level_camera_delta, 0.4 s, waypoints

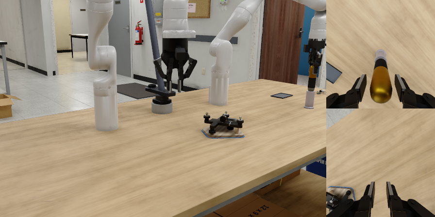R 36 188 982, 0 100 0, -99 0 -14, 22. L 735 233 1609, 0 100 0, -13 0 -99, 53. Camera 1189, 0 26 97, 100 0 0

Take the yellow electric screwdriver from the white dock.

R500500500 L500500500500500500448
